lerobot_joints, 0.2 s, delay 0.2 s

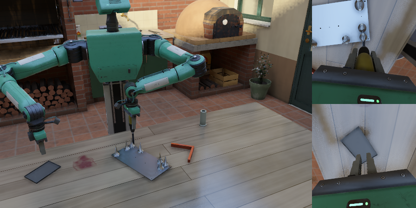R joints 70 65 -86 97 -100 77 103, 562 -430 893, 0 0 -100, 94 34 0, 14. L joints 84 24 -106 114 77 -74 18, 449 26 903, 0 -3 -100, -96 -27 1, 34. Torso joints 692. Base. Camera 1768 -149 1637, -88 21 -42, 24 97 -2
{"right_j1.pos": 70.2, "right_j2.pos": 65.4, "right_j3.pos": -86.2, "right_j4.pos": 97.1, "right_j5.pos": -100.2, "right_j6.pos": 76.9, "right_j7.pos": 102.7, "right_grip.pos": 13, "left_j1.pos": 84.2, "left_j2.pos": 23.7, "left_j3.pos": -105.8, "left_j4.pos": 114.1, "left_j5.pos": 76.8, "left_j6.pos": -73.6, "left_j7.pos": 18.4, "left_grip.pos": 31, "t1.pos": 691.5, "forward.pos": 0.0, "left.pos": 0.0, "turn_left.pos": 0.0}

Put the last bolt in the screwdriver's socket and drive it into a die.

{"right_j1.pos": 70.3, "right_j2.pos": 65.3, "right_j3.pos": -86.2, "right_j4.pos": 97.0, "right_j5.pos": -100.2, "right_j6.pos": 76.9, "right_j7.pos": 102.7, "right_grip.pos": 13, "left_j1.pos": 83.9, "left_j2.pos": 23.6, "left_j3.pos": -106.2, "left_j4.pos": 114.0, "left_j5.pos": 76.1, "left_j6.pos": -73.4, "left_j7.pos": 18.5, "left_grip.pos": 0, "t1.pos": 691.3, "forward.pos": 0.0, "left.pos": 0.0, "turn_left.pos": 0.0}
